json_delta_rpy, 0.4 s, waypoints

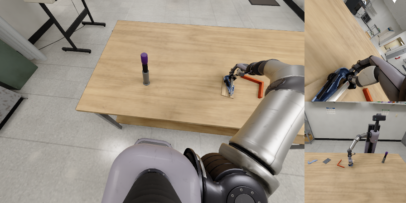R 620 -445 49, 3 0 -100, 99 11 3, 5, tips 12 31 104, 20 48 105, 5 48 105, -8 36 47. Base. Head 8 64. Camera 113 6 566, 43 6 -90, 14 -99 0

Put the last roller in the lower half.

{"arm": {"position": {"x": -0.1, "y": -0.2, "z": 0.1}, "rotation": {"roll": -0.7, "pitch": 0.5, "yaw": 0.0}, "grip": 0.09, "thumb": {"thumb_x": -0.1, "thumb_y": -1.8, "thumb_z": 0.1}, "index": {"index_x": 0.1, "index_y": 1.8, "index_z": 0.0}, "middle": {"middle_x": 0.0, "middle_y": 1.6, "middle_z": 0.2}, "ring": {"ring_x": 0.0, "ring_y": 0.0, "ring_z": -0.1}}, "base": {"forward": 0.1, "left": -0.6, "turn_left": 0.0}}
